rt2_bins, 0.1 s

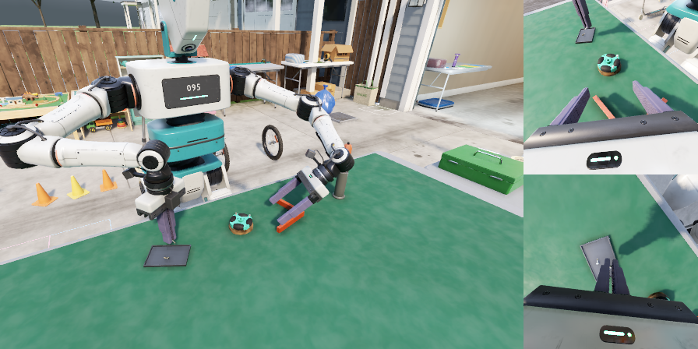R 417 -228 52, -4 1 -100, -49 87 3, 6. L 494 105 55, -32 -70 -64, -91 42 0, 103. Base. Camera 1038 -371 583, -70 53 -48, 59 81 2

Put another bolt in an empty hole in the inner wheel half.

0 129 137 131 140 145 109 242 128 128 128 128 128 128 49 128 128 128
